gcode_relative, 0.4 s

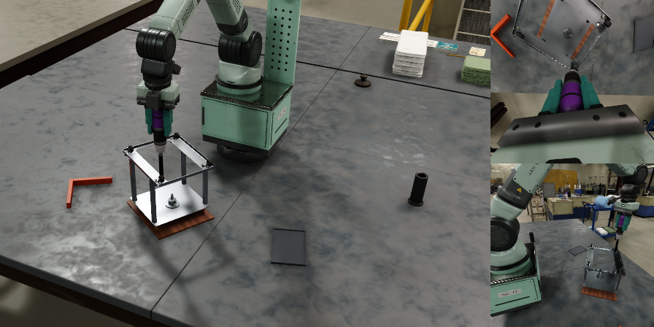R 537 -20 337, 0 0 -100, -21 98 0, 33. Camera 1627 648 1026, -79 -31 -53, -39 92 4

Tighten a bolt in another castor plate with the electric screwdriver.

G91 G1 X0.3 Y0.6 Z-2.2 A0.0 B0.0 C0.0 S0.0
